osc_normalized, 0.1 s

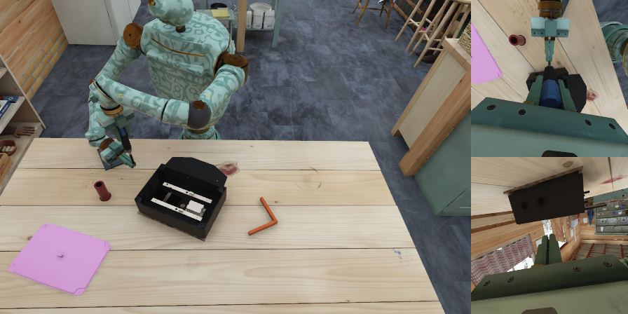R 477 -11 129, 10 98 -16, -99 10 -4, 2. L 481 3 310, -3 -2 -100, -95 30 2, 27. Base. Camera 966 694 1083, -59 -28 -76, -47 88 4

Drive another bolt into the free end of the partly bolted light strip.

[0.000, 0.000, 0.000, 0.000, 0.000, 0.000, 0.95, 0.002, -0.002, -0.003, 0.001, 0.000, -0.098, 0.99, 0.000, 0.000, 0.000]
